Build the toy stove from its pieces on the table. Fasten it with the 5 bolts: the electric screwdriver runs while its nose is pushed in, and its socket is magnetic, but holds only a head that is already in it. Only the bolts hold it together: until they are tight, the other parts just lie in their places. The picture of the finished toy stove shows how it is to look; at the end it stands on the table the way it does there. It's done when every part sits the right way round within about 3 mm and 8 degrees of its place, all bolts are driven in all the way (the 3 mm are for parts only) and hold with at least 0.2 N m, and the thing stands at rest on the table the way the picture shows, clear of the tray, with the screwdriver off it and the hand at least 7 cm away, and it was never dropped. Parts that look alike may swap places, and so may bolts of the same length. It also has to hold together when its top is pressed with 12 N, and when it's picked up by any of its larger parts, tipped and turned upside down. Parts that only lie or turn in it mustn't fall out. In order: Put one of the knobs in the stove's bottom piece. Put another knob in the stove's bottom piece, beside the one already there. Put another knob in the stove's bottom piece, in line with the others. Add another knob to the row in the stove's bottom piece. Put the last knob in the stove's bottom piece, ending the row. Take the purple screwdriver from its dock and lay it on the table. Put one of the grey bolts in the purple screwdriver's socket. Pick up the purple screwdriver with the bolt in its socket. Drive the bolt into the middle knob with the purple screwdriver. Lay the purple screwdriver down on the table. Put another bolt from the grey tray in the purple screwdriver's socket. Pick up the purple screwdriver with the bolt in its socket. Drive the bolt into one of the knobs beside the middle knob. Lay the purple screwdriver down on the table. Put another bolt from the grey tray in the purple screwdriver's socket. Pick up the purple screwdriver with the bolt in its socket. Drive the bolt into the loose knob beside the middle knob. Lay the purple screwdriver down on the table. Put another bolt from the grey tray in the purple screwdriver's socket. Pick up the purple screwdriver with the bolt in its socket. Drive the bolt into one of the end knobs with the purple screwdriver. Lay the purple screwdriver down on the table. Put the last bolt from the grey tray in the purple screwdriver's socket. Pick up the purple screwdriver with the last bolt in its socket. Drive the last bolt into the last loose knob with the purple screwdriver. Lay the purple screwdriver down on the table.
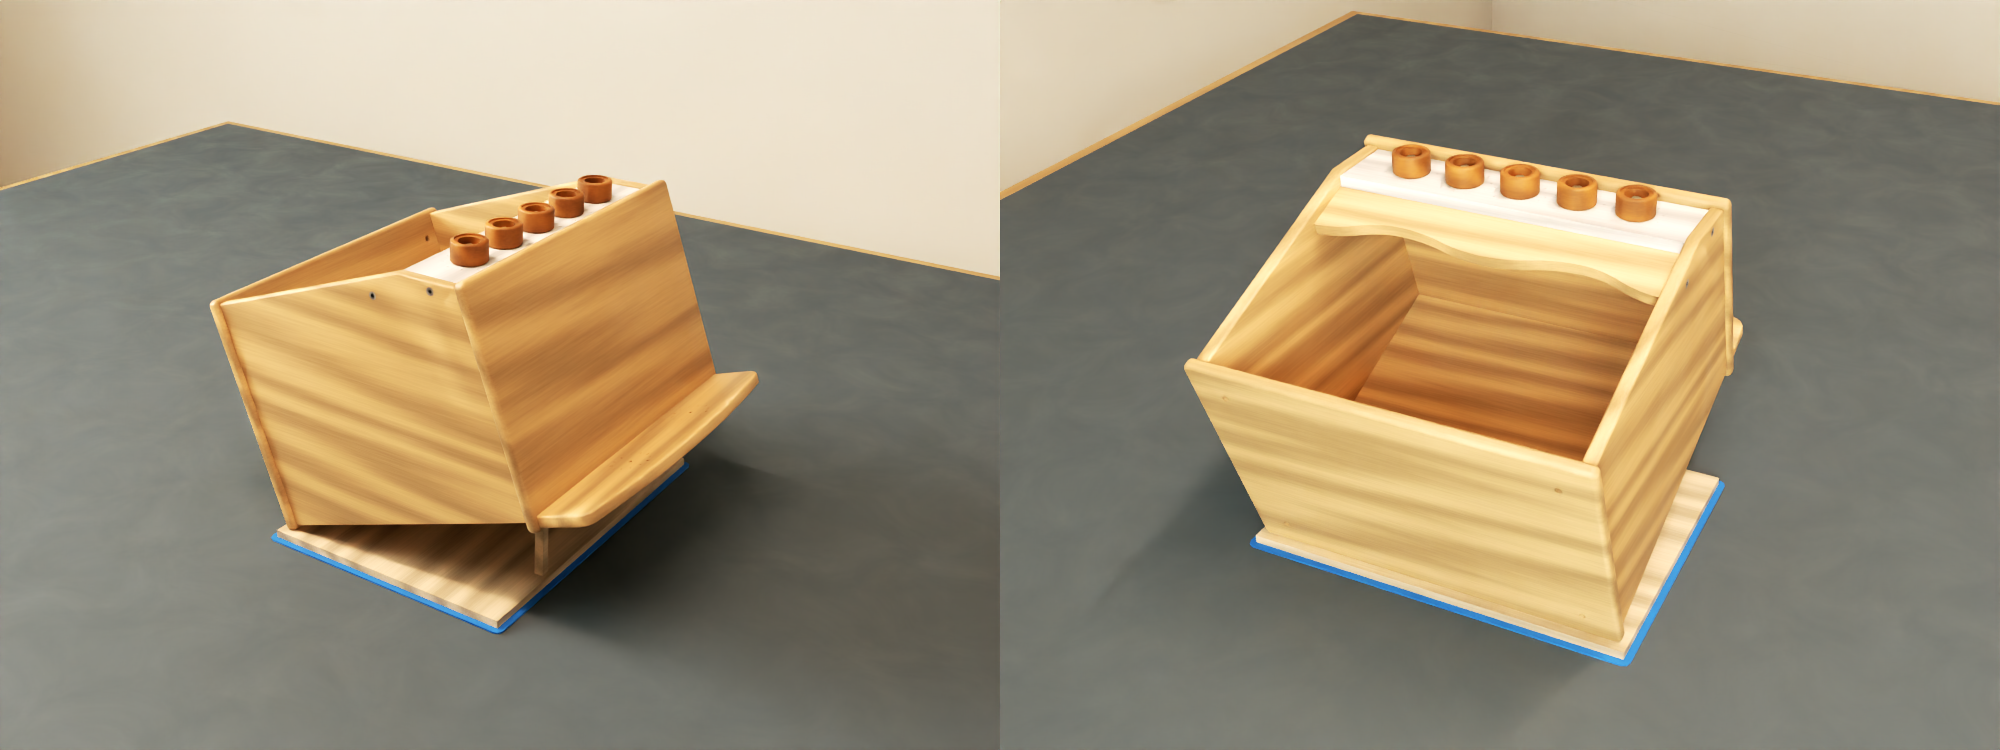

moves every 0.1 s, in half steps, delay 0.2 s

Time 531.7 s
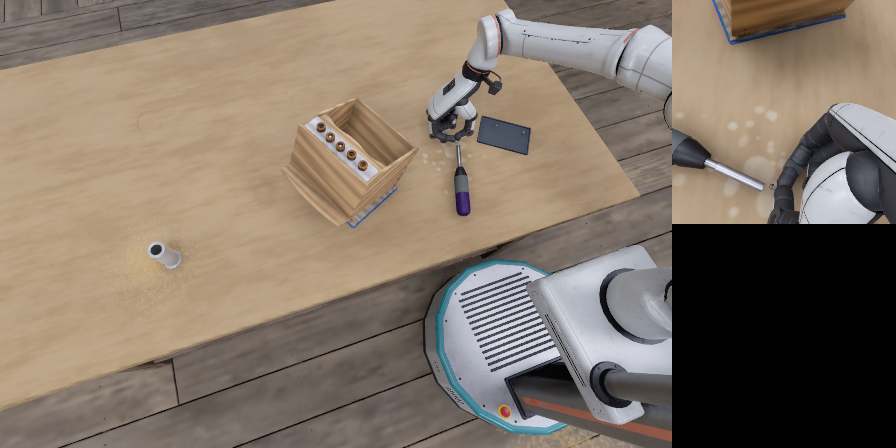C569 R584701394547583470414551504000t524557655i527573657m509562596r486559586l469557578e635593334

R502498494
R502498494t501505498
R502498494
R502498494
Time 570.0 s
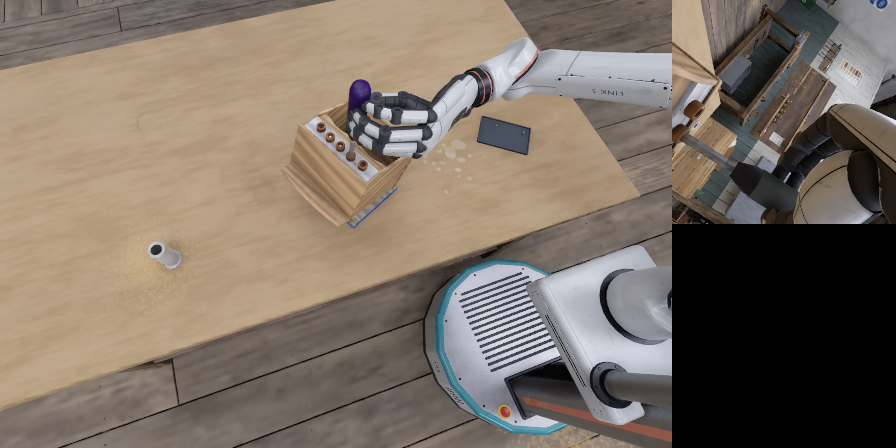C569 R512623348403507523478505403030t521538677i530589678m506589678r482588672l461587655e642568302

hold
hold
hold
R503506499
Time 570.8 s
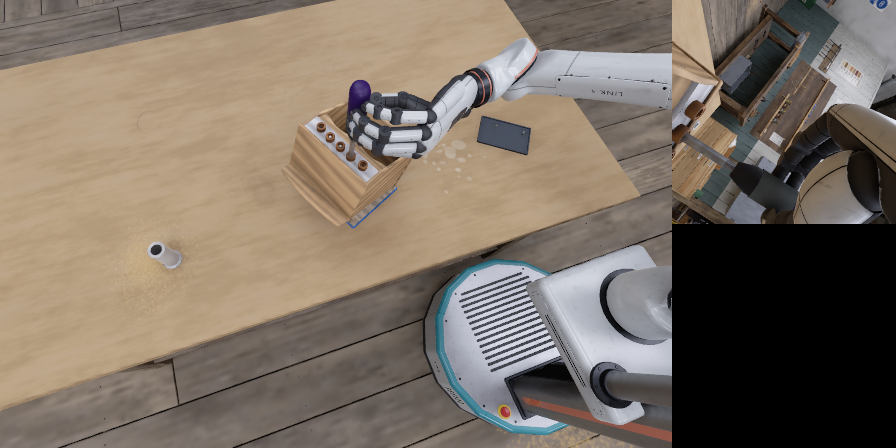C569 R512624348403507523478505403029t521538677i530589678m506589678r482588672l461587655e642568302

hold
hold
hold
hold
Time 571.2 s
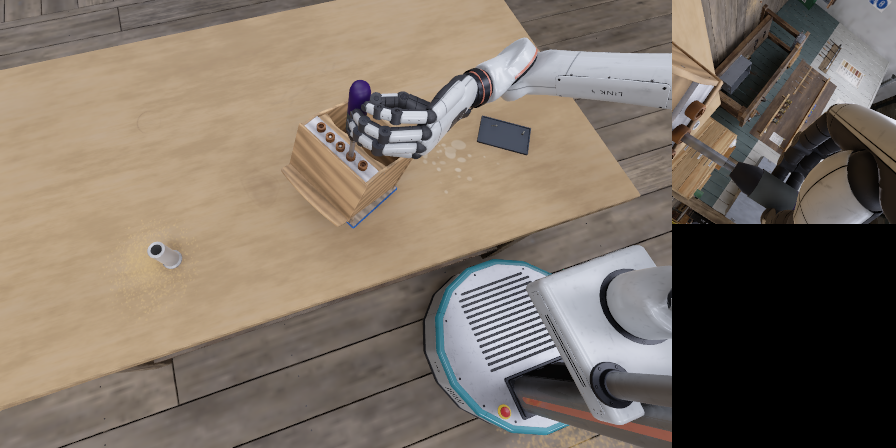C569 R512624348403507523478505403029t521538677i530589678m506589678r482588672l461587655e642568302

hold
hold
hold
hold
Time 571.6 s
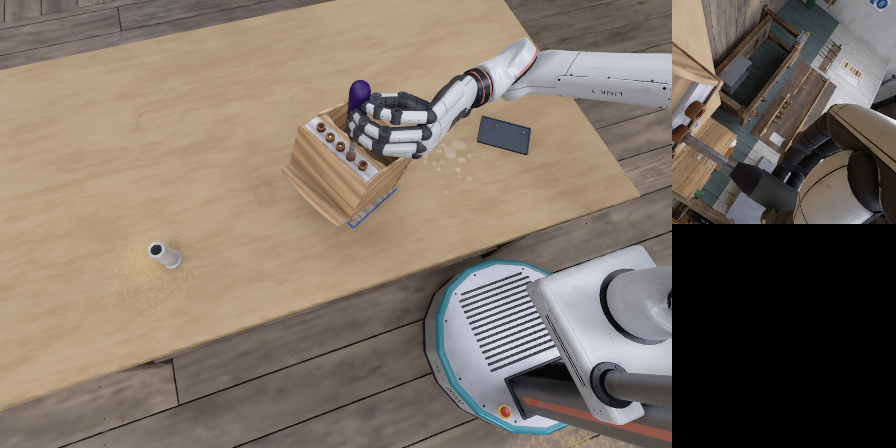C569 R512624348403507523478505403029t521538677i530589678m506589678r482588672l461587655e642568302

R504504498
hold
hold
R503506499
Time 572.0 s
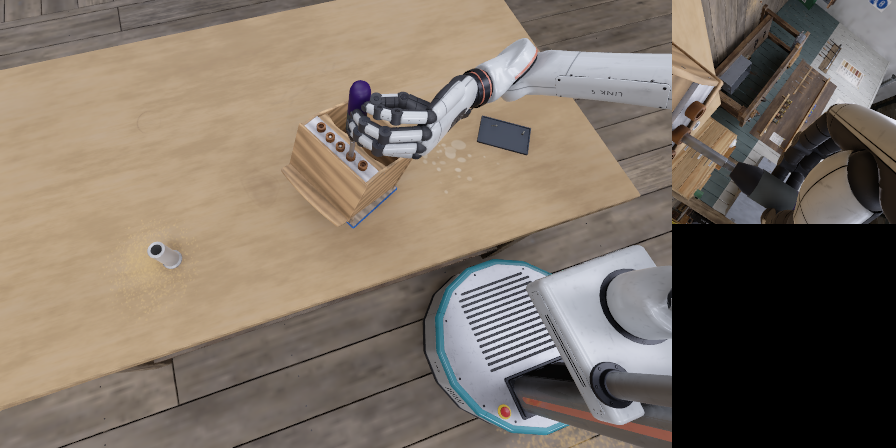C569 R512624348403507523478505403029t521538677i530589678m506589678r482588672l461587655e642568302

hold
R503504499
Rt503527492
R503504499t503527493
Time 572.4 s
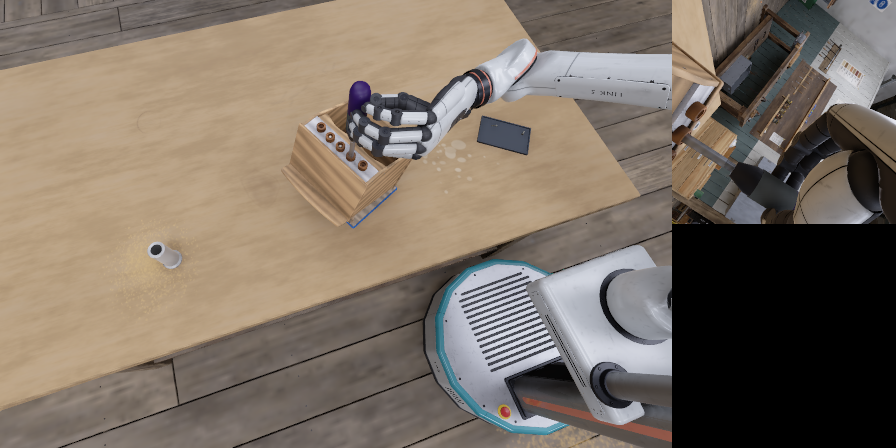C569 R512624348403506523478505403029t521538677i530589678m506589678r482588672l461587655e642568302

R503506499
hold
hold
hold
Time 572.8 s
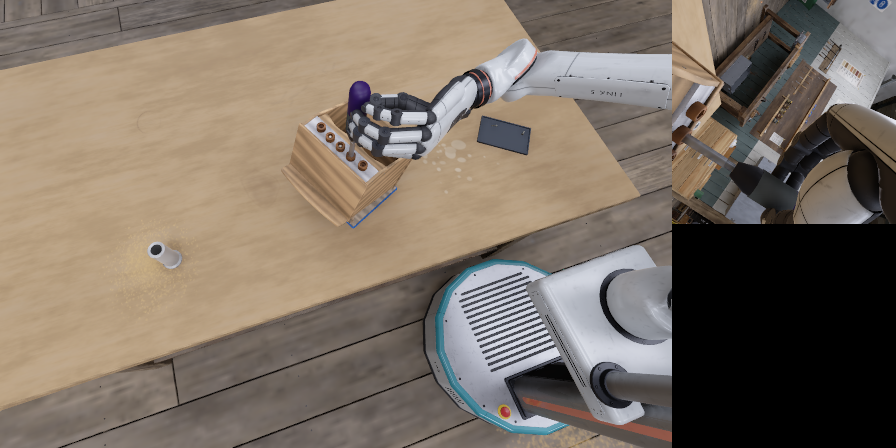C569 R512624348403507523478505403030t521538677i530589678m506589678r482588672l461587655e642568302

Rt503531491m500494498
Rt504530491
Rt504531491i499487496
R503506499
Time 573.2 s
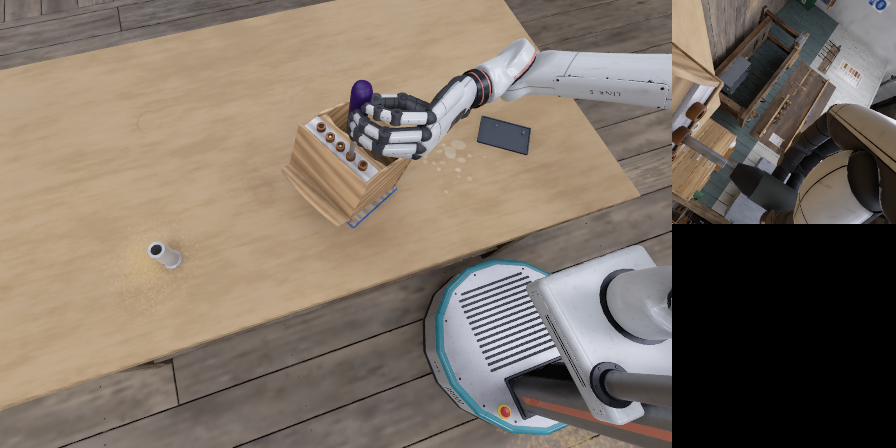C569 R512624348403507522478505402030t521535677i530586677m506586676r482587671l461587655e642569303

Rt504529491
hold
Rt504528492i500485495r500497499
R504506498
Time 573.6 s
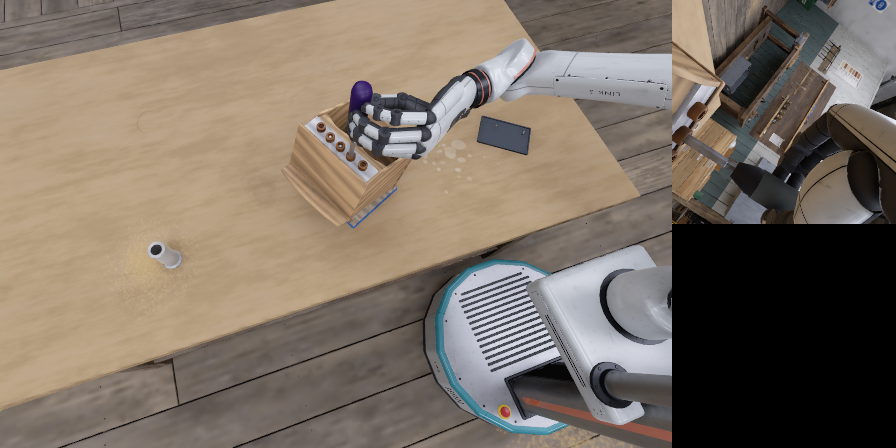C569 R512624348403507522478505403029t520537677i529588678m506588677r482588672l461587655e642569303

hold
hold
hold
hold
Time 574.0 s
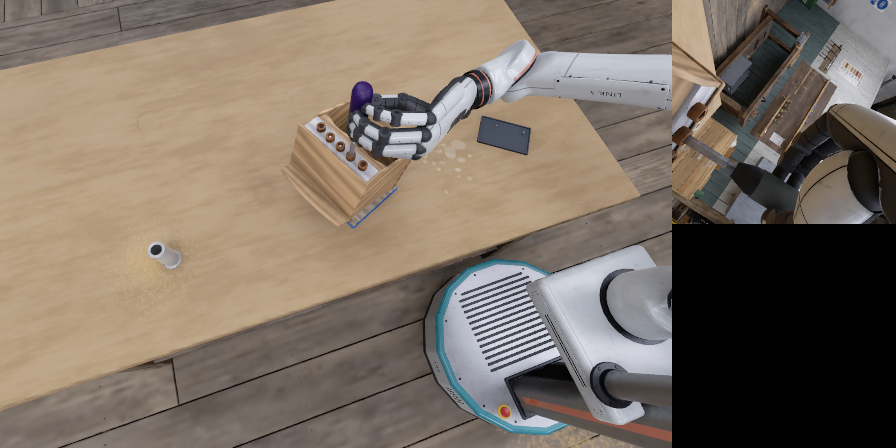C569 R512624348403506523478505403029t520537677i530588678m506588677r482588672l461587655e642568302

hold
hold
hold
hold
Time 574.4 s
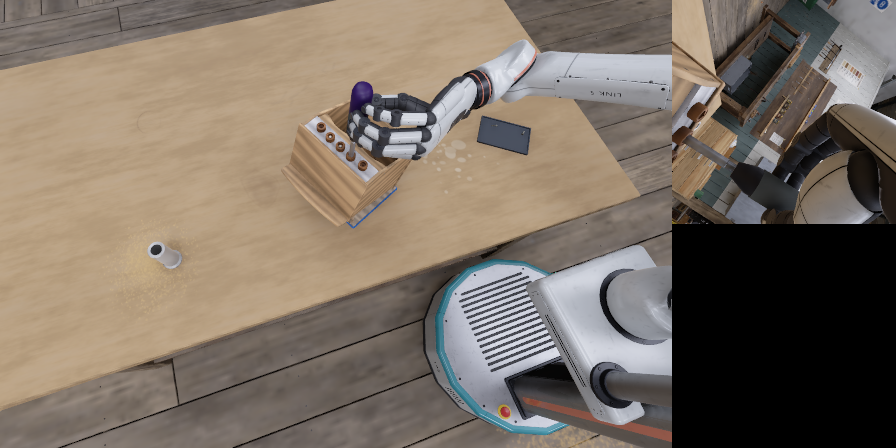C569 R512624348403506523478505403029t520537677i530588678m506588677r482588672l461587655e642568302

Rt505528493
hold
hold
Rt505528492
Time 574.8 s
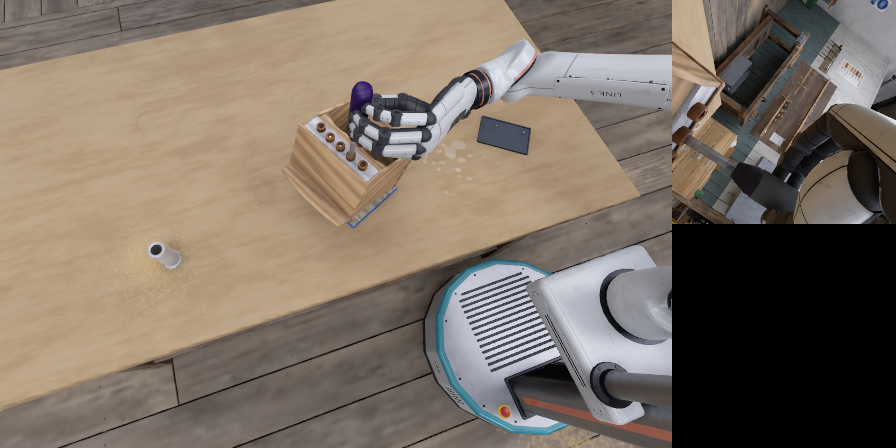C569 R512624348403506523478505403029t521537677i530588678m506588677r482588672l461587655e642568302

hold
hold
hold
hold
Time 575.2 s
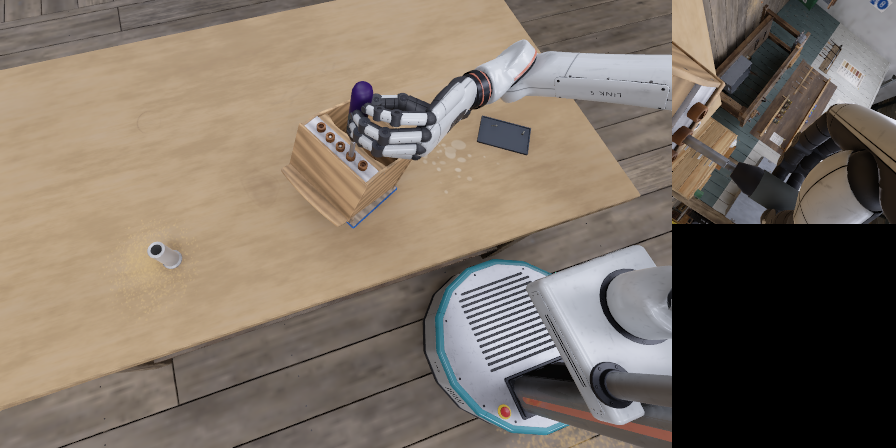C569 R512624348403506523478506403029t521537677i530588678m506588677r482588672l461587655e642568302

hold
hold
hold
hold
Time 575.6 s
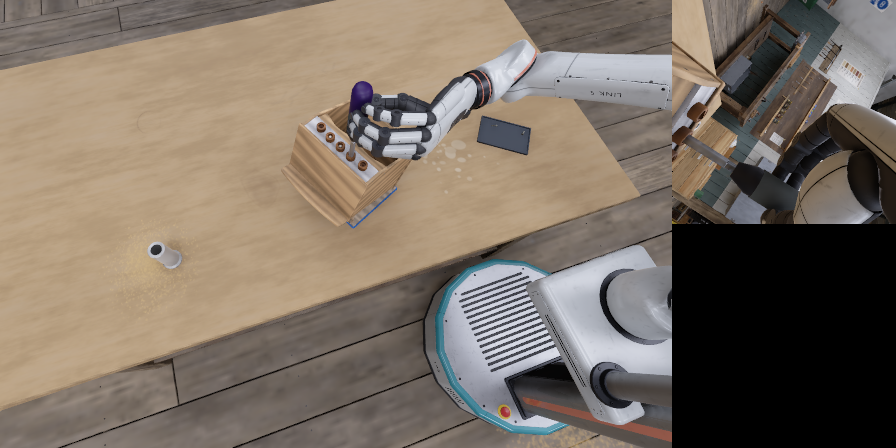C569 R512624348403506523478506403029t521537677i530588678m506588677r482588672l461587655e642568302

hold
hold
Rm500493498
hold
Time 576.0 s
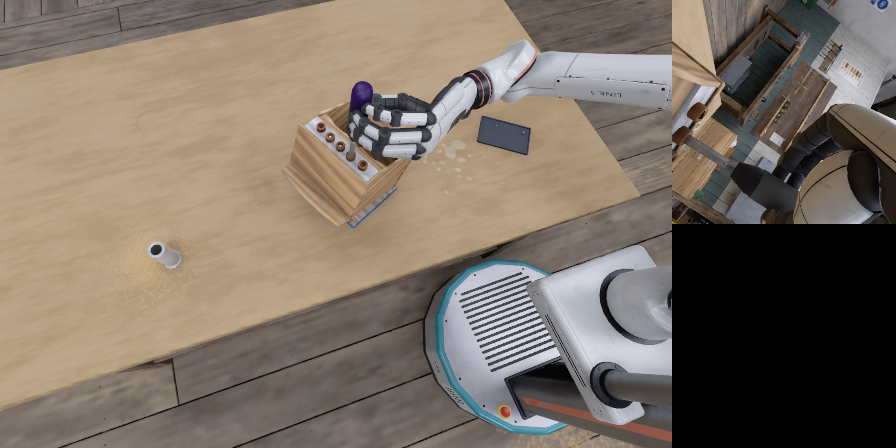C569 R512624348403506523478506403029t521537677i530588678m506588677r482588672l461587655e642568302

hold
hold
hold
Rt506529492
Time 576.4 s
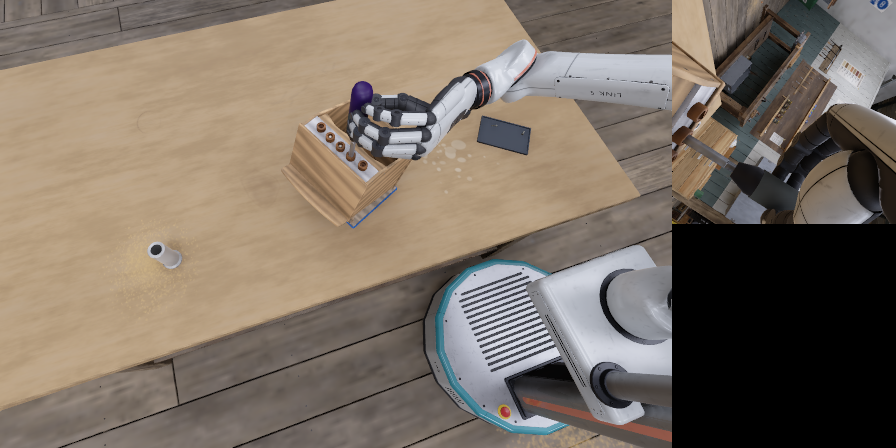C569 R512624348403506523478506403029t521537677i530588678m506588677r482588672l461587655e642568302

hold
hold
hold
hold
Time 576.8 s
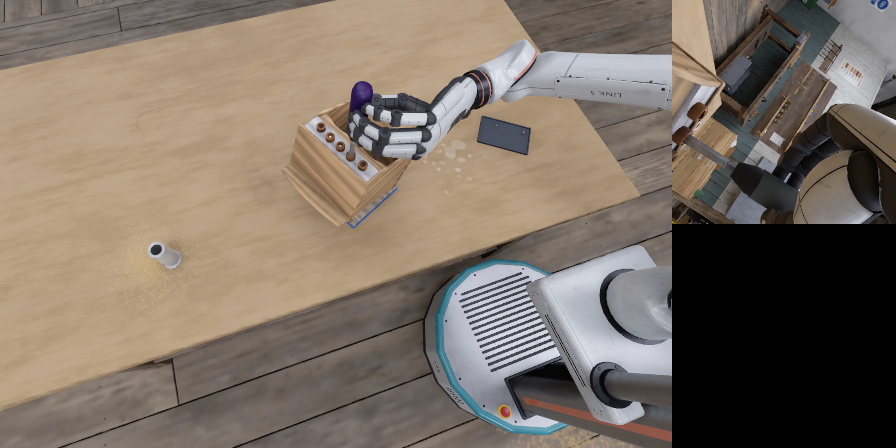C569 R512624348403506523478506403029t521537677i530588678m506588677r482588672l461587655e642568302

hold
hold
hold
hold
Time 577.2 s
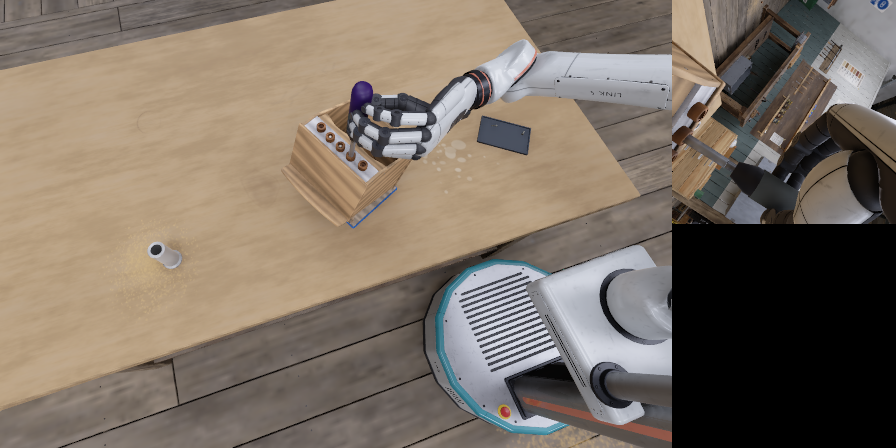C569 R512624348403506523478506403029t521537677i530588678m506588677r482588672l461587655e642568302

hold
hold
hold
hold
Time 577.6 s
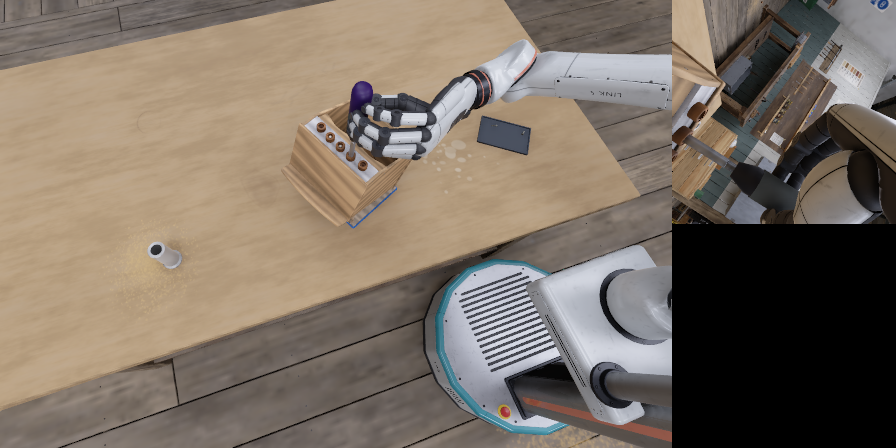C569 R512624348403506523478506403029t521537677i530588678m506588677r482588672l461587655e642568302

hold
hold
hold
hold
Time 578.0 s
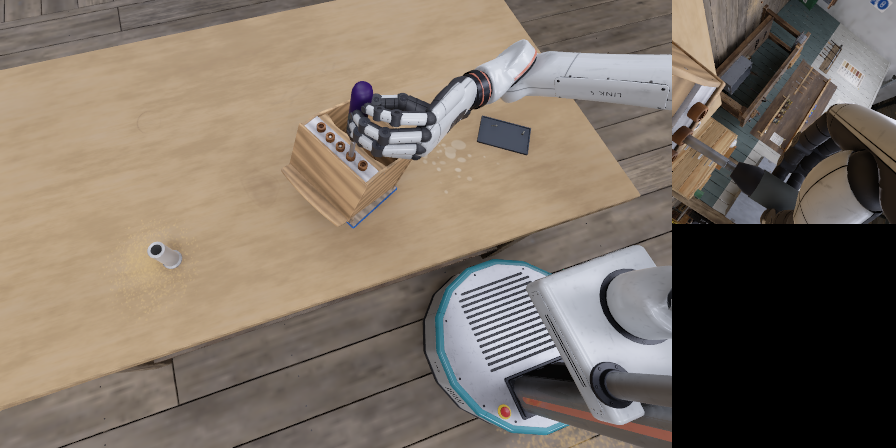C569 R512624348403506523478506403029t521537677i530588678m506588677r482588672l461587655e642568302

hold
hold
Rm501494498
hold
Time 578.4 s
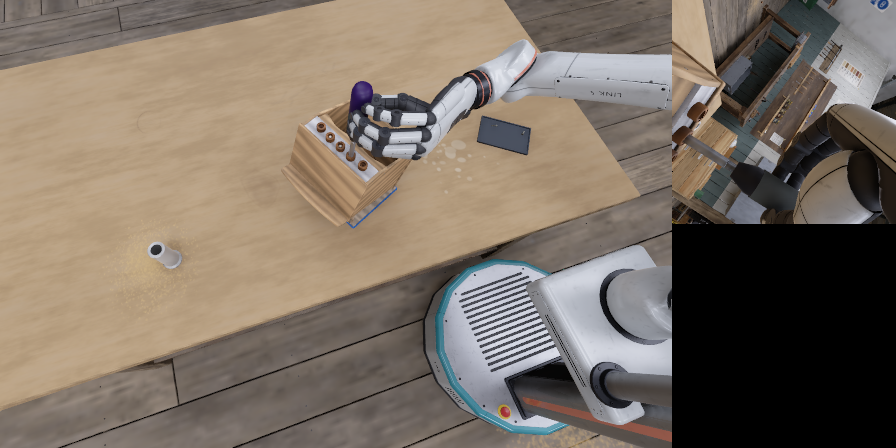C569 R512624348403506523478506403029t521537677i530588678m506588677r482588672l461587655e642568302

hold
hold
hold
hold
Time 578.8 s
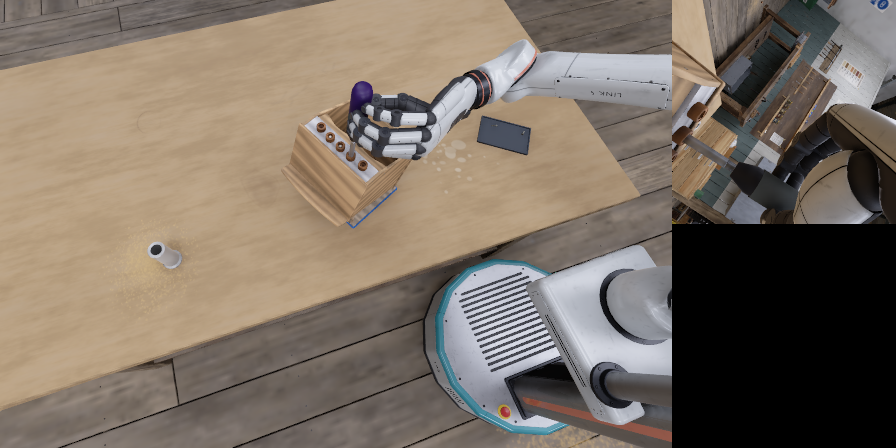C569 R512624348403506523478506403029t521537677i530588678m506588677r482588672l461587655e642568302

hold
hold
hold
hold
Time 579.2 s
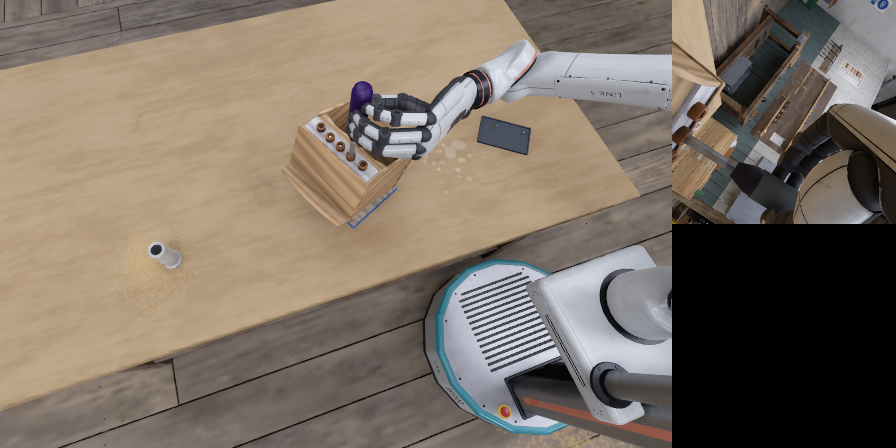C569 R512624348403506523478506403029t521537677i530588678m506588677r482588672l461587655e642568302

hold
hold
Rm500494498r501496499
Rt506529492
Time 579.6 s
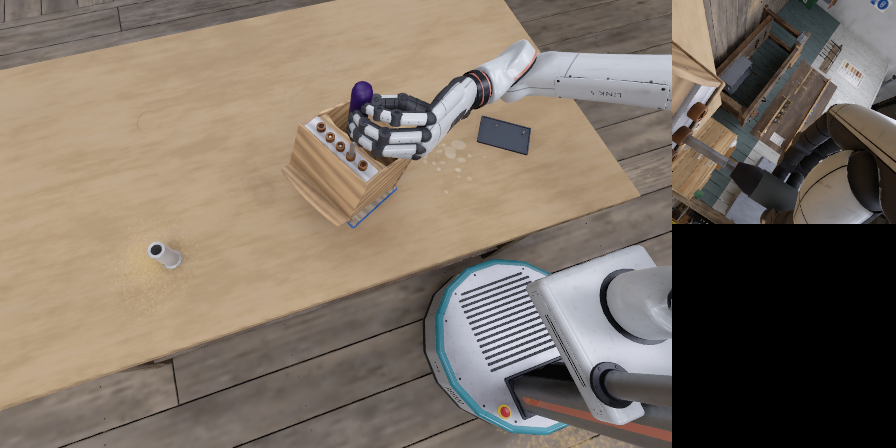C569 R512624348403506523478506403029t521537677i530588678m506588677r482588672l461587655e642568302

R503504499
R503500499
R503494499
R503486499
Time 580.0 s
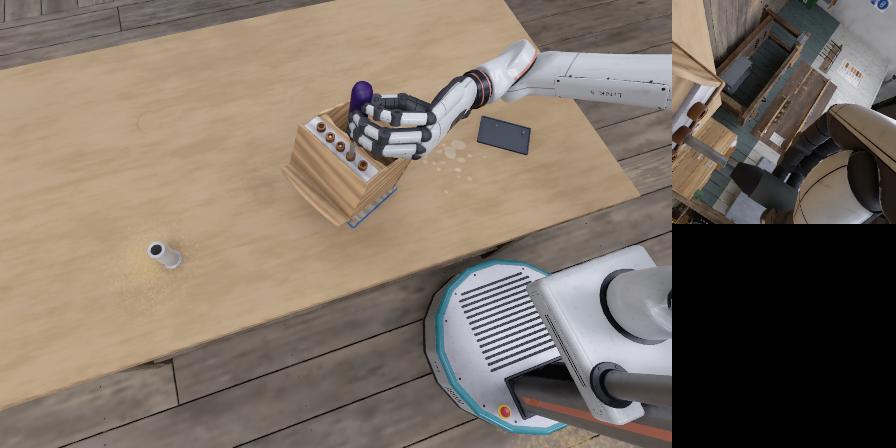C569 R512624348403506523478506403029t521537677i530588678m506588677r483588672l461587655e642568302

R506472499
R510450499
R522444499503494495500
R538462503511486486500t501527492i499482494
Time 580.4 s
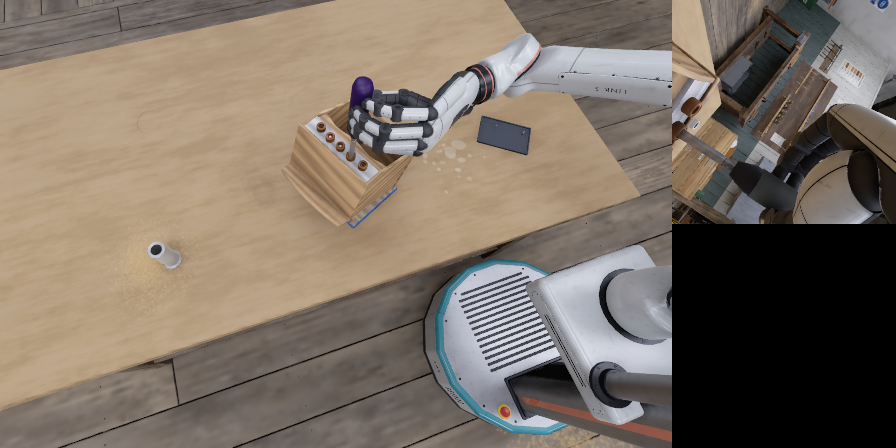C569 R512622348403507523478506403029t522537677i530588678m506587677r483587672l461587655e643568302

R554486508519478477500t500527492
R567506509526470469500
R575526512531466463500
R578540511533464459500t499527492
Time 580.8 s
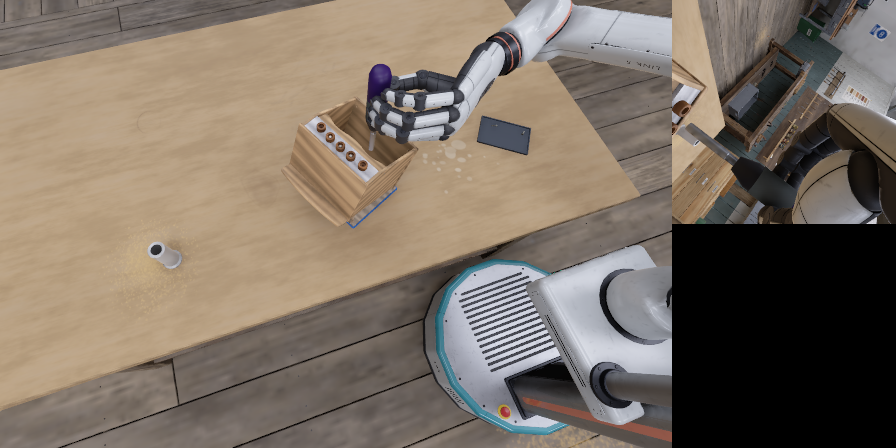C569 R521615349402518512491518402029t525538677i530590678m506587677r483586672l461587655e647566300

R576548510534462457500
R575554509532462456500
R575560509532462456500
R571562507534464457500t499527492
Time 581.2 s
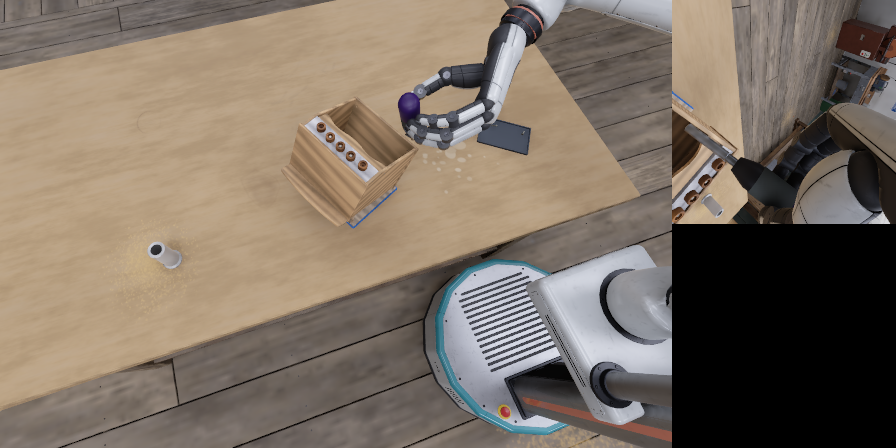C569 R535622350409540496521538410029t524539677i530590678m506588677r483586672l461587655e646567303

R571566507534462457500
R572568505532462456500
R569572503532464456500t499526492
R568576500532464456500
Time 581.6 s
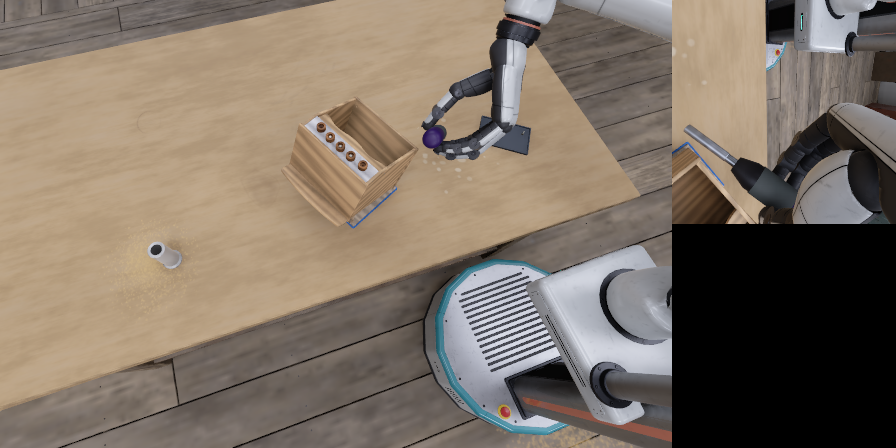C569 R550636352428568487556547432029t524539677i530589678m506588677r483586672l461587655e643569305

R566580501531466458500t498526492
R563580502531468463500
R559580500530468464500
R559584497527470465500
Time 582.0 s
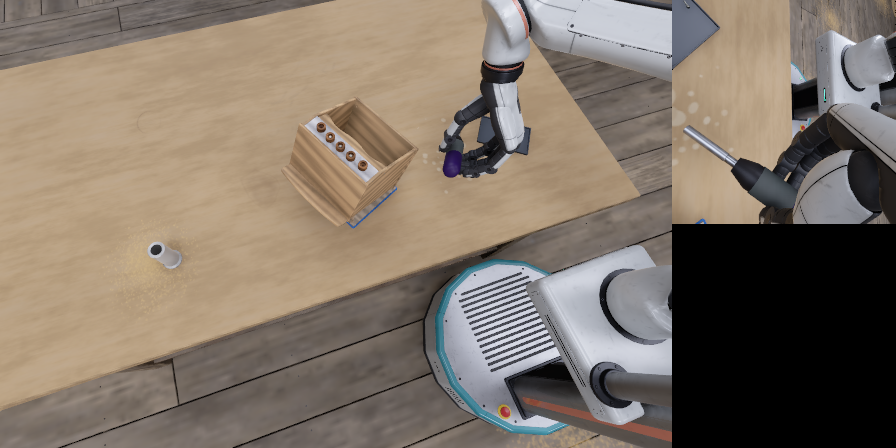C569 R566655353457590491586537464029t523539677i530589678m506588678r483587672l461587655e639569302

R556590497525474468500
R553594498523476472500
R544592497517480477500
R533582497512488484500
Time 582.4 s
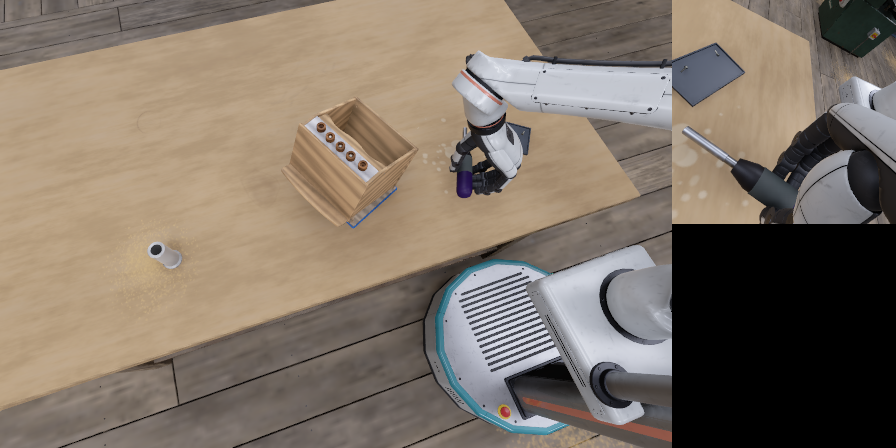C569 R578675353480598503597521490029t523539677i530589678m506588678r483587672l461587655e636569298

R523568498506494490500
R511550497t499526492
R506532499
R504520498
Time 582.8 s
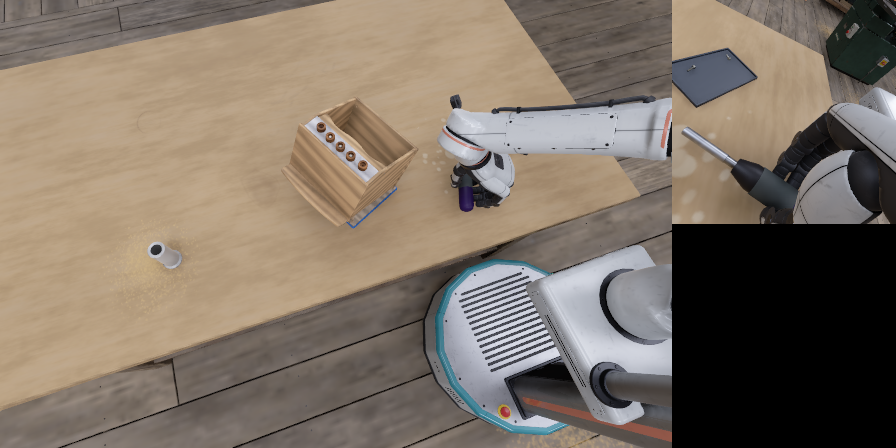C569 R584691353489599509599511499029t523539677i530589678m506588678r483587672l461587655e630572299

R503510499
R503502499t498526492
R503498499
hold
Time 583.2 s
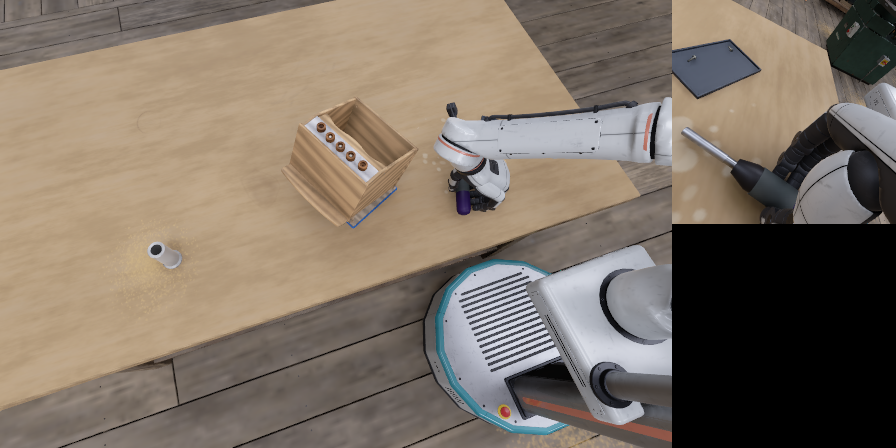C569 R584697353489599509599511499029t522539677i530589678m506588678r483587672l461587655e628574300

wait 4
R503498499t499517496i499489497m500496499r500497499
Rt500504499i500497499m500499499r500499500
Rt500499500i500501500m500501500r500501500l500501500
Rt500499500i500502500m500502500r500502500l500502500
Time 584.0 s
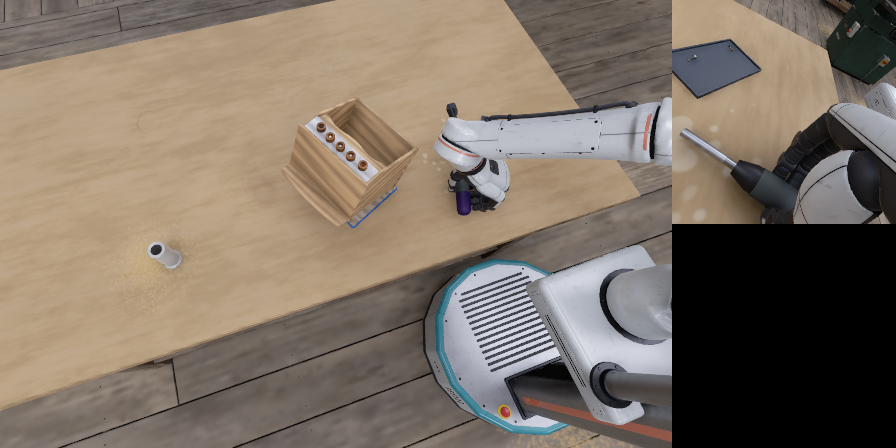C569 R584697353489599509599511499029t522538677i530589678m506588678r483587672l461587655e628574301

Rt500499500i500502500m500502500r500502500l500503500
Rt500498500i500502500m500502500r500503500l500503500
Rt500495500i500508500m500508500r500509500l500509500
Rm500508500r500509500l501512500
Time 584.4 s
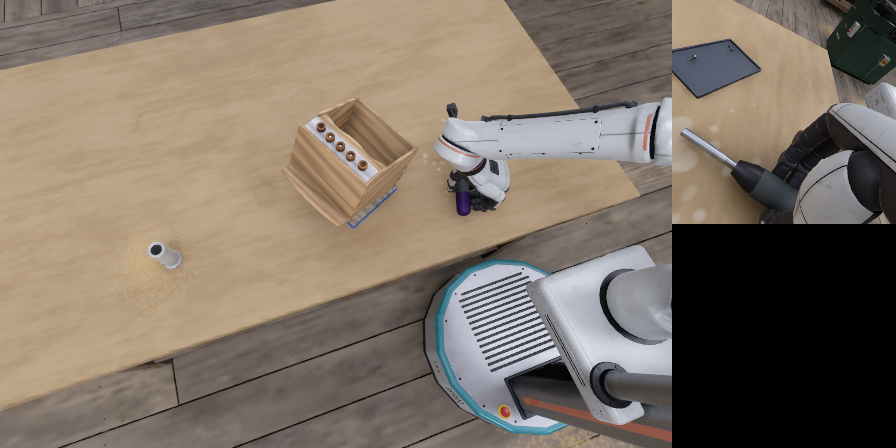C569 R584697353489599509599511499034t522536677i530592678m506590678r482590672l461589655e628574300

R501498498t500499500l500511500
Rt500502500
Rt500500499i500502500m500503500r500503500l500504500
R503496499t500498500i500503500m500503500r500504500l500503500
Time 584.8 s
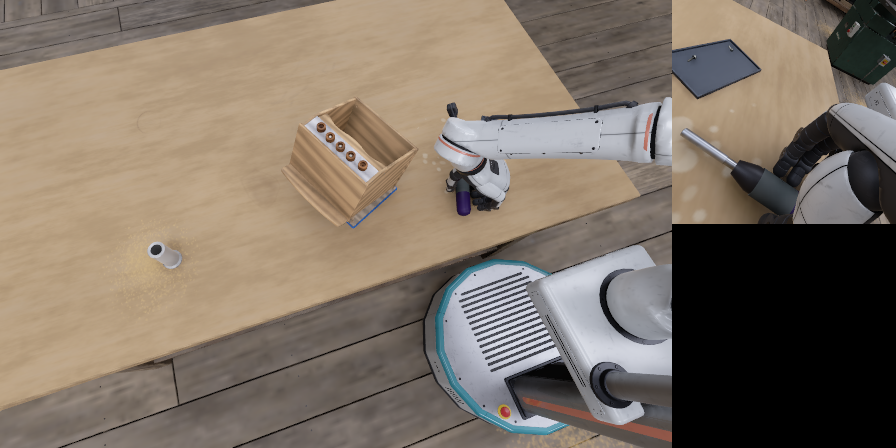C569 R584697353489599509599511499046t522531677i530599678m506598678r482598672l461599655e628574300

R503494499
R503488499t500496500i500504500m500504500r500504500l500504500
R503480499
R503468499
